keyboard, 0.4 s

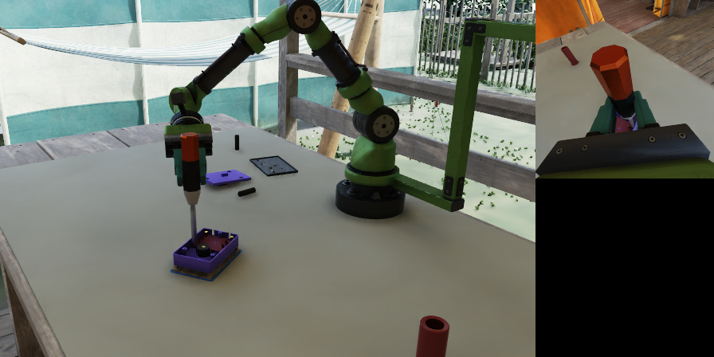R -146 375 1003, 15 50 -86, -98 0 -17, 33. Camera 548, 0 35 94, 100 -1 0

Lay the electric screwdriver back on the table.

> r11 x10
